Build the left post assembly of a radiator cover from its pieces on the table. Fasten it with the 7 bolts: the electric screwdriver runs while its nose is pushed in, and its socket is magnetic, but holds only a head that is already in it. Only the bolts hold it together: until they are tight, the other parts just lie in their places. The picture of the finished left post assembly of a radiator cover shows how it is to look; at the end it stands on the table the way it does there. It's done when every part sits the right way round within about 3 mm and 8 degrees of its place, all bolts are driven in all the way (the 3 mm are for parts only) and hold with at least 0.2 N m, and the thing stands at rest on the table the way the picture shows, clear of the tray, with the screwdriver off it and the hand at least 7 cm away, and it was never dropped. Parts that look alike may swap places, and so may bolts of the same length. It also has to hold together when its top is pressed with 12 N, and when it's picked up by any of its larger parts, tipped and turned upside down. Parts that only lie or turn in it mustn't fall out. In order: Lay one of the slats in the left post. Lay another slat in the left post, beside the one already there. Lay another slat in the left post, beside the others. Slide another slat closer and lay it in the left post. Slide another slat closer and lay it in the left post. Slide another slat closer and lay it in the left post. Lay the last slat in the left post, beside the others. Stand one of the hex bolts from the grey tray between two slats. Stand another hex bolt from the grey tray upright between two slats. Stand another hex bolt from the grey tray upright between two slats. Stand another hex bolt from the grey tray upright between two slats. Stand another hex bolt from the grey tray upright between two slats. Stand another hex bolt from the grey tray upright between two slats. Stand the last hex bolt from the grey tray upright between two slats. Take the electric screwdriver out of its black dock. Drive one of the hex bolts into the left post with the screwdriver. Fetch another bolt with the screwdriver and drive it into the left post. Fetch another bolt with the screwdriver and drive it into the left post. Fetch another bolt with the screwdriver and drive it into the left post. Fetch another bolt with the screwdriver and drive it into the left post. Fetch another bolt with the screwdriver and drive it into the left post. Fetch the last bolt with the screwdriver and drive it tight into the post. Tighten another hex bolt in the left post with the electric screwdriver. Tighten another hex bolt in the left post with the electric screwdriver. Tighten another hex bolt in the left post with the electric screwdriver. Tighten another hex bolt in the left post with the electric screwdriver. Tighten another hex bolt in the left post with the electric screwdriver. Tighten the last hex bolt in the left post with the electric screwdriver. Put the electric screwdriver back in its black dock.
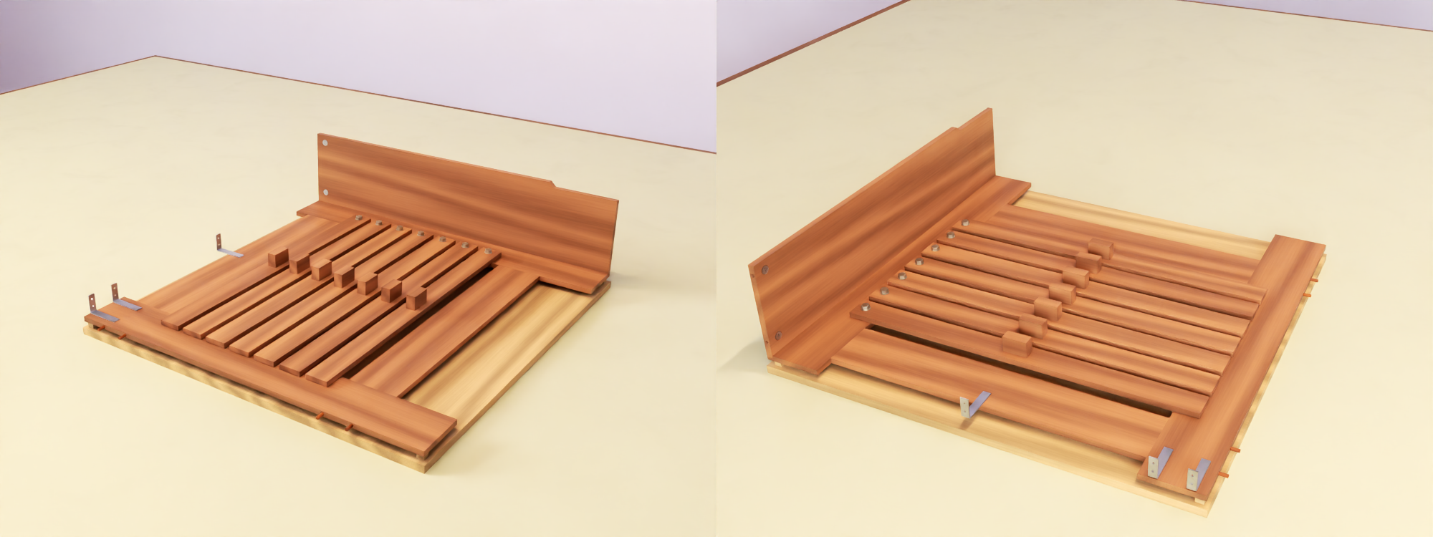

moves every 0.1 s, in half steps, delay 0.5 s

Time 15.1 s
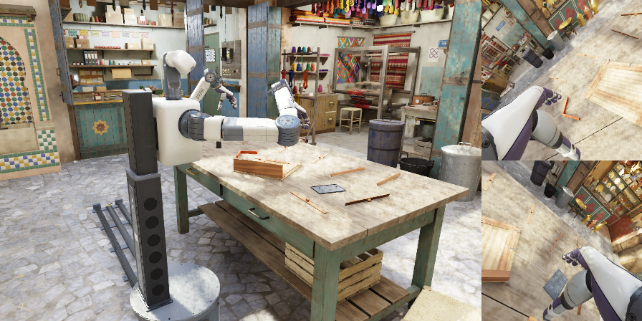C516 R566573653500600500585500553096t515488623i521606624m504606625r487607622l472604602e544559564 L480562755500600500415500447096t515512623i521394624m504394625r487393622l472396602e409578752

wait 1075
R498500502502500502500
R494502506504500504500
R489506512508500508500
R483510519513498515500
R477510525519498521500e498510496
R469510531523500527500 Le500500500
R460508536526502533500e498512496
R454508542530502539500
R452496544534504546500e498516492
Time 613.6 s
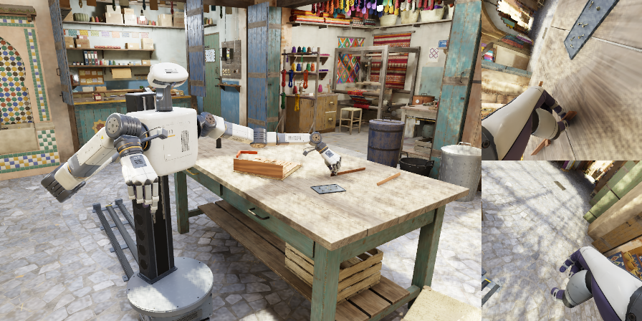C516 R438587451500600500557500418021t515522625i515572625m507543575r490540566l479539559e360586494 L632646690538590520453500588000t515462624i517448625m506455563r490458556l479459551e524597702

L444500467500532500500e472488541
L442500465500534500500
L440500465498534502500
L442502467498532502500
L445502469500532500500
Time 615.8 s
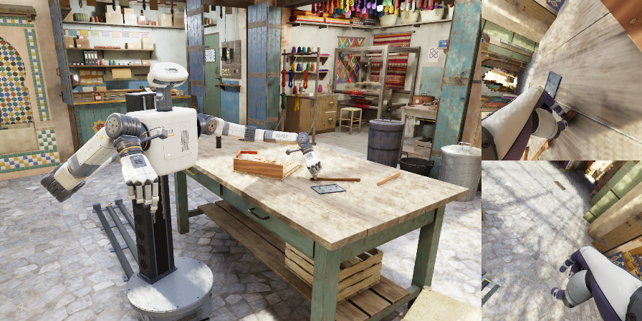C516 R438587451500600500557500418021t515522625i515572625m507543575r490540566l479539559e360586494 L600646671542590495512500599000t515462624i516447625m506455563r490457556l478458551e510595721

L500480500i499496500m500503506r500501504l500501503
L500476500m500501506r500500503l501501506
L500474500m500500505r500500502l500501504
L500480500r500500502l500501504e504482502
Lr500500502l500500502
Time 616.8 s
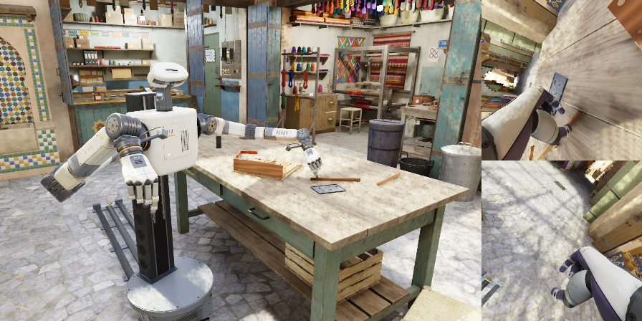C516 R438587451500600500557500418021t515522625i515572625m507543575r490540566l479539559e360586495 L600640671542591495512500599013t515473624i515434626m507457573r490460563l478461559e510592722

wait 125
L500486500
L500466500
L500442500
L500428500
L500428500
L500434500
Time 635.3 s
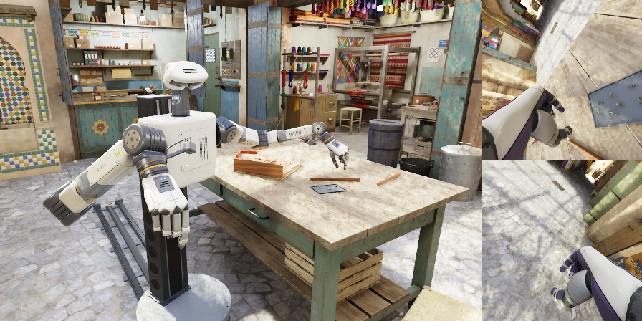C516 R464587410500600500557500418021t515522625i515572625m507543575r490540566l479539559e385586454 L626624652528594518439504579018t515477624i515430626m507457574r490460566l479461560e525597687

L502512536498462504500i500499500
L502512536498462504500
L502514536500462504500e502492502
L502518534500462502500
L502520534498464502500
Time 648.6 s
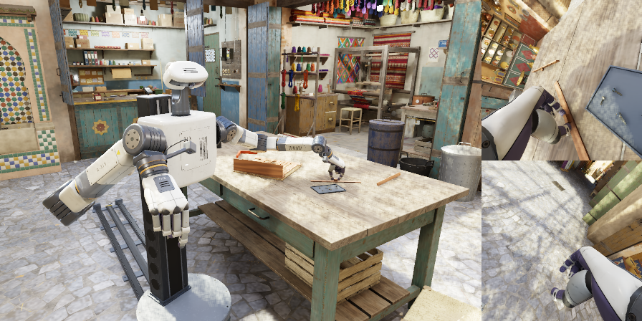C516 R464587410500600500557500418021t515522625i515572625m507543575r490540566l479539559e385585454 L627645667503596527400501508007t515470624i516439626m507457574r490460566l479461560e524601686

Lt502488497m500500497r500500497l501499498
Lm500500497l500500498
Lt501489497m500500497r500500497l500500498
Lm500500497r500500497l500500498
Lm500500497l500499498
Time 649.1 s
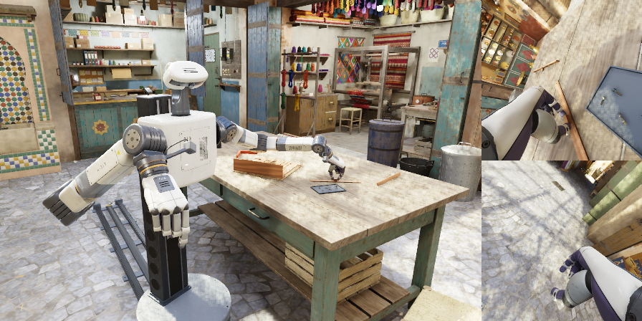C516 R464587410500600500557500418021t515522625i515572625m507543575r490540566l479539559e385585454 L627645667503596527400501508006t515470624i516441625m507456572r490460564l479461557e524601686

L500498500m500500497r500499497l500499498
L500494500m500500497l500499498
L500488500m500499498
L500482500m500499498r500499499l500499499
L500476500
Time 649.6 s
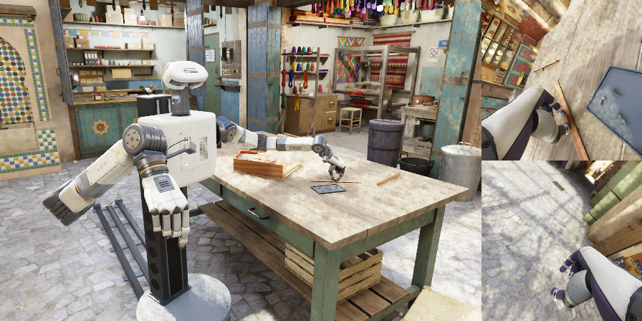C516 R464587410500600500557500418021t515522625i515572625m507543575r490540566l479539559e385585454 L627645667503596527400501508005t515469624i516441625m507456567r490460560l479460554e524601686

L500468500r500499499
L500470500r499499499
L500482500r499498499
hold
hold
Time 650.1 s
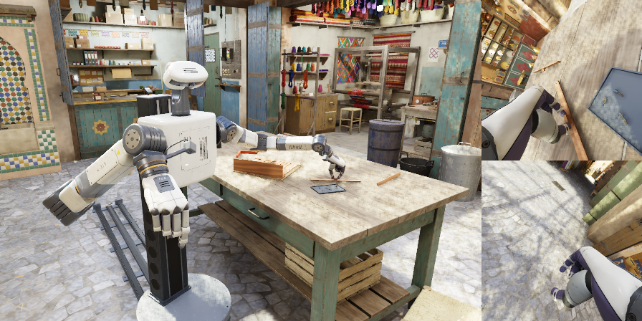C516 R464587410500600500557500418021t515522625i515572625m507543575r490540566l479539559e385585454 L627643667503596527400501508006t515469624i516441625m507455563r490459557l479459552e524600686

hold
Lt502489497
hold
hold
Lt501489497
hold
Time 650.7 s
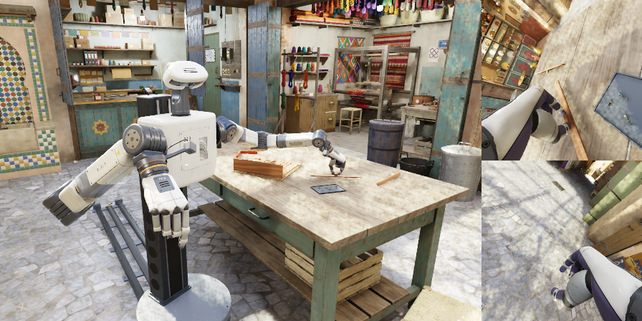C516 R464587410500600500557500418021t515522625i515572625m507543575r490540566l479539559e385585454 L627637667503596527400501508006t515469624i516441625m507455563r490457556l478458551e525599686

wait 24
Li501510497
L500486500t501491497i501509497
L500468500i501508498
L500446498t500492498
L500430498
L500424498t500493498
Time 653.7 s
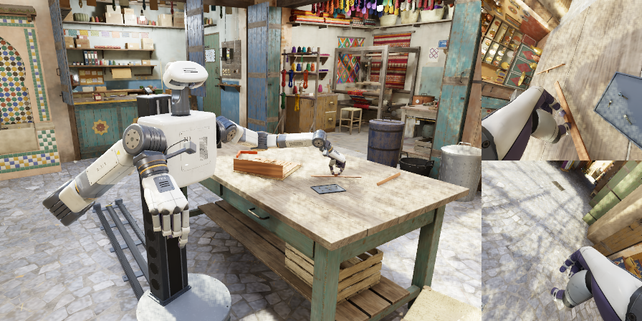C516 R464587410500600500557500418021t515522625i515572625m507543575r490540566l479539559e385585454 L627637667503596527400501508006t516469624i516441625m507455563r490457556l478458551e525599686

L500432500i501508497m500500501
L500446500t501493498r500500501e510476502
L500462500i501507498
L500478502
hold
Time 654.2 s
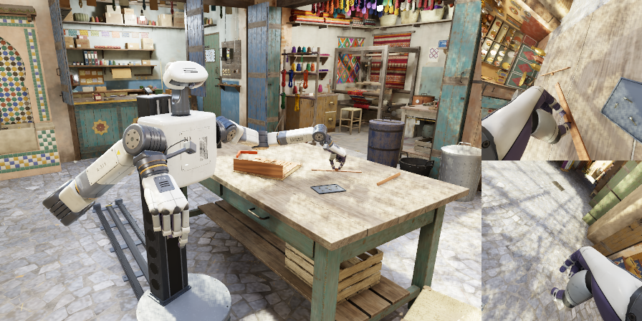C516 R464587410500600500557500418021t515522625i515572625m507543575r490540566l479539559e385585454 L627627667503596527400501508006t516469624i516440626m507455562r490457556l478458551e526596687

Ll500500501
Lr500501500
Lm500500501
hold
B499501500
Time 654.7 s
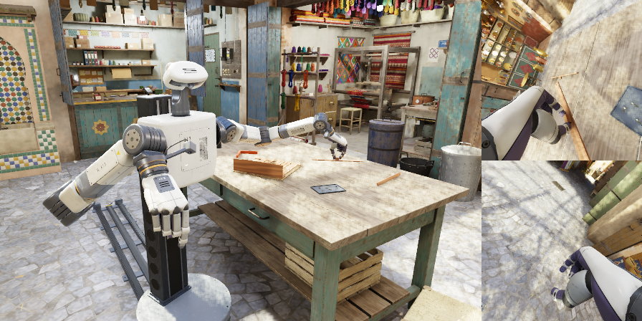C516 R464587410500600500557500418021t515522625i515572625m507543575r490540566l479539559e385585454 L627615667503596527400501508006t516469624i516440626m507455563r490457557l478458551e528592687

B495502500
L500500500 B487504500
B478507500
Lt500494499 B469510500
B461513500
B454516500
Lt501493498 B448517500
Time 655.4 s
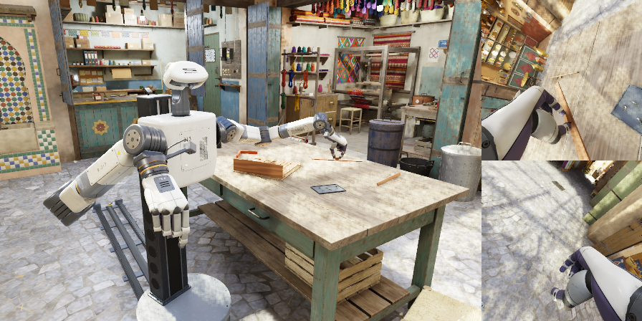C516 R463587411500600500557500418021t515522625i515572625m507543575r490540566l479539559e385585454 L626615668503596527400500508006t516469624i516440626m507455564r490458557l478458552e528592688

B443518500
B439520500
B437521500
B435522500
B434522500
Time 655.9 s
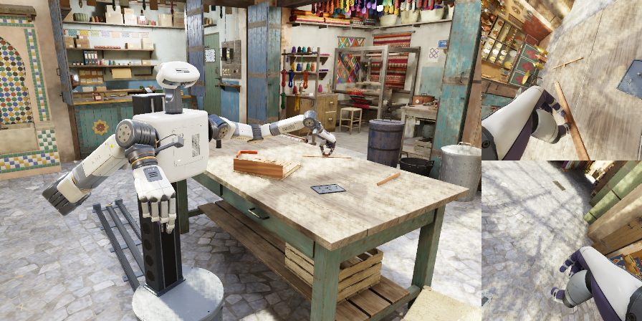C516 R452587429500600500557500418021t515522625i515572625m507543575r490540566l479539559e375585470 L615615686503596527400500508006t515469624i516441626m507455564r490458557l478458552e518591703

B434522500
B437521500
B440519500
B445518500
B450517500
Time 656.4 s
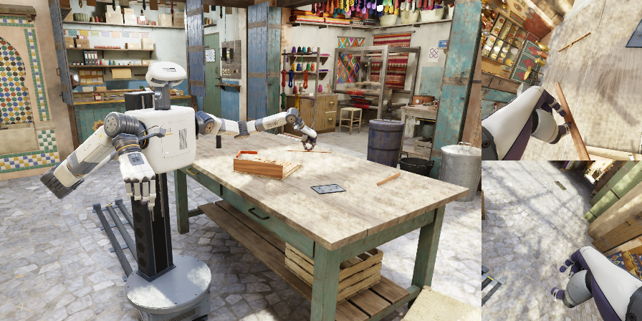C516 R433587460500600500557500418021t515522625i515572625m507543575r490540566l479539559e357585500 L596615716503596527400500508006t516469624i516441626m507455564r490458557l478458552e500591733

B456515500
B463512501
B471509501
L500500496 B480507500
B489504499
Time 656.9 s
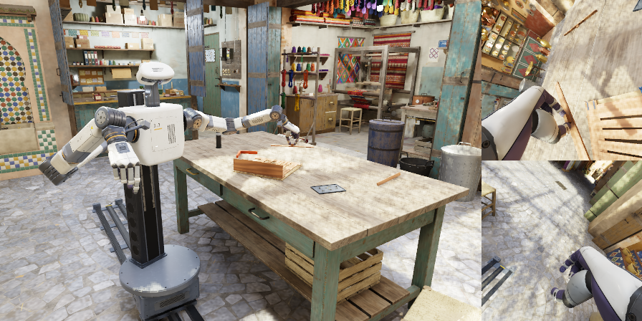C516 R415587489500600500557500418021t515522625i515572625m507543575r490540566l479539559e338585530 L578614745503596527400501508006t516469624i516441626m507455564r490458557l478458552e481592763

hold
hold
Lt500494499
hold
hold
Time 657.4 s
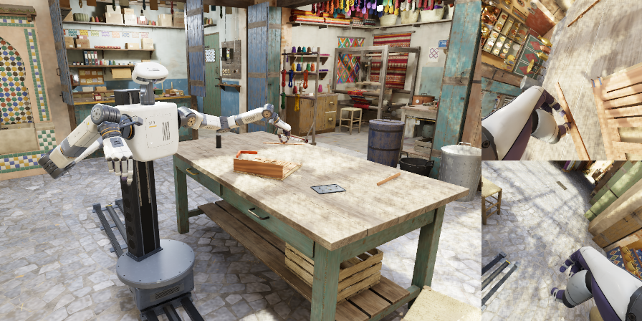C516 R406587504500600500557500418021t515522625i515572625m507543575r490540566l479539559e328585547 L568614760503596527400501508006t516469624i516441626m507455564r490458557l478458552e471592780

Lt500493498
hold
hold
hold
hold
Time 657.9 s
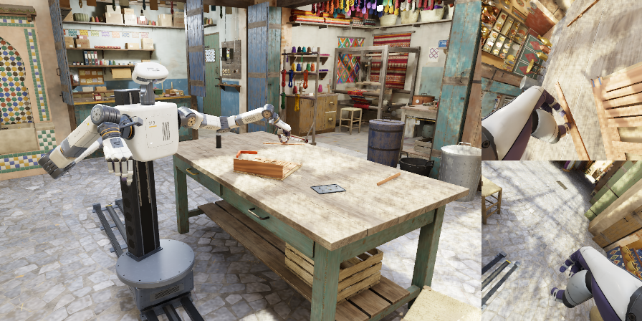C516 R406587504500600500557500418021t515522625i515572625m507543575r490540566l479539559e327585547 L569615760503596527400501508006t515469624i516441626m507455564r490458557l478458552e470592780

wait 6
L498500496500506500500
L494500494500512500500
L488500489500520500500
L485502485500526500500
L483502481498532500500
L481502479498536500500t501493499
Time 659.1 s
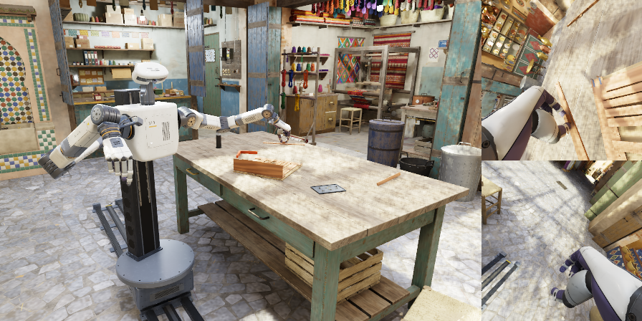C516 R406587504500600500557500418021t515522625i515572625m507543575r490540566l479539559e327585547 L569615760503596527400501508006t515469624i516441626m507455564r490458557l478458552e470592780

L481500479498538500500
L479500479500538502500t501493498
L481500481500538502500
L481500481498536500500
L481500481498536500500
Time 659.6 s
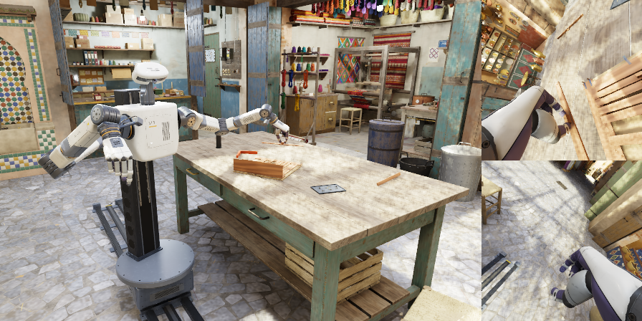C516 R406587504500600500557500418021t515522625i515572625m507543575r490540566l479539559e327585547 L566615757508596526404501527006t515469624i516441626m507455564r490458557l478458552e468596781

L481502479500536502500
L483502479500538502500
L481502479498538500500e498500502
L481500479498536500500
L481502479498536500500
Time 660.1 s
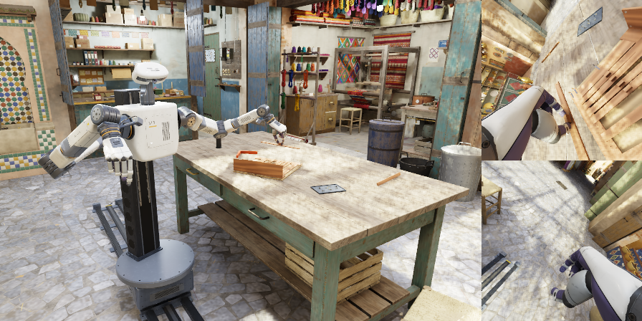C516 R406587504500600500557500418021t515522625i515572625m507543575r490540566l479539559e327585547 L561615752515597521418501558006t515469624i516441626m507455564r490458557l478458552e465600781

L483502479500538500500
L483502481500538500500
L483500481500536500500
L481500479500536500500
L481500479500538502500
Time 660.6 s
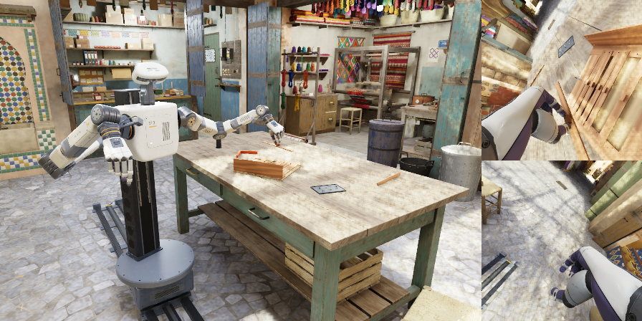C516 R406587504500600500557500418021t515522625i515572625m507543575r490540566l479539559e327585547 L556615746521597514442501581006t515469624i516441626m507455564r490458557l478458552e464601781

L481500481500538502500
L483502481498536500500
L483502481498536500500
L481500481500538500500
L481500479500538500500e512480501
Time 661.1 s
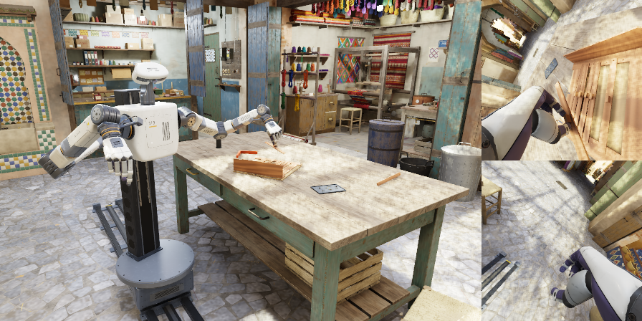C516 R406587504500600500557500418021t515522625i515572625m507543575r490540566l479539559e327585547 L552616740525597507472501596006t515469624i516441626m507455564r490458557l478458552e465601780

L483502479500536500500
L483502479500536500500
L483506479500536500500
L483512481500536498500
L485526483500534498500
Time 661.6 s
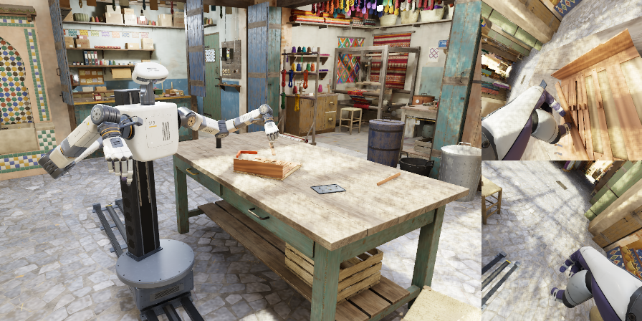C516 R406587504500600500557500418021t515522625i515572625m507543575r490540566l479539559e327585547 L547616735526597498505501600006t515469624i516441626m507455564r490458557l478458552e468599779

L487538485500528500500
L492550490500518502500
L496558496e494510500
L498562500
L498560500
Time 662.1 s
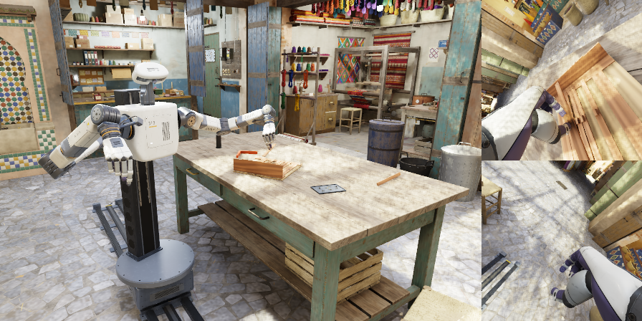C516 R406587504500600500557500418021t515522625i515572625m507543575r490540566l479539559e327586547 L543617730525596491534500594006t515469624i516441626m507455564r490458557l478458552e471595779

L500548500
L502534500
L500520500
hold
hold
